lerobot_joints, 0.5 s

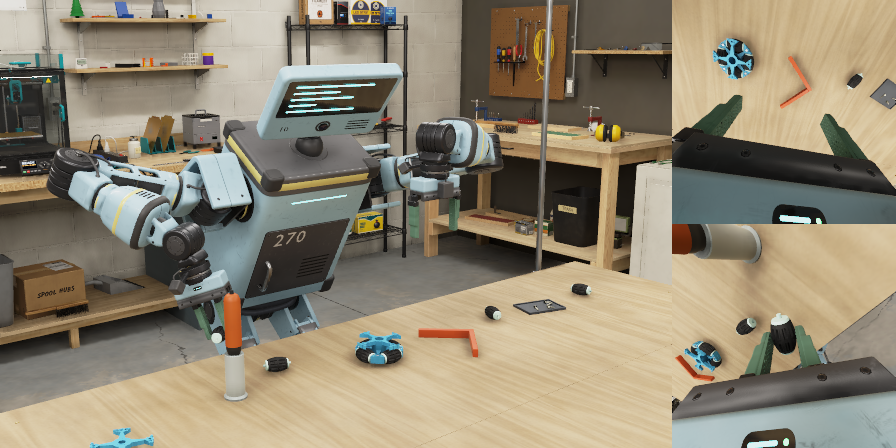R joints 63 112 -51 141 -88 47 78, 324 -381 95, 23 22 -95, -65 -69 -32, 32. L joints 137 26 -83 96 -74 102 -107, 489 97 279, 0 0 -100, 0 100 0, 110. Torso joints 353. Base. Camera 1825 -1174 707, -78 58 -22, 60 80 -1
{"right_j1.pos": 63.5, "right_j2.pos": 111.6, "right_j3.pos": -51.3, "right_j4.pos": 141.1, "right_j5.pos": -87.8, "right_j6.pos": 47.1, "right_j7.pos": 77.9, "right_grip.pos": 29, "left_j1.pos": 136.9, "left_j2.pos": 26.1, "left_j3.pos": -82.9, "left_j4.pos": 95.9, "left_j5.pos": -73.9, "left_j6.pos": 102.3, "left_j7.pos": -107.4, "left_grip.pos": 100, "t1.pos": 353.4, "forward.pos": 0.0, "left.pos": 0.0, "turn_left.pos": 0.0}

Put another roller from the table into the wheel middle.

{"right_j1.pos": 70.0, "right_j2.pos": 77.7, "right_j3.pos": -43.4, "right_j4.pos": 143.1, "right_j5.pos": -102.8, "right_j6.pos": 79.6, "right_j7.pos": 102.5, "right_grip.pos": 0, "left_j1.pos": 136.6, "left_j2.pos": 26.3, "left_j3.pos": -83.0, "left_j4.pos": 96.1, "left_j5.pos": -74.1, "left_j6.pos": 102.1, "left_j7.pos": -107.5, "left_grip.pos": 100, "t1.pos": 355.3, "forward.pos": 0.0, "left.pos": 0.0, "turn_left.pos": 0.0}
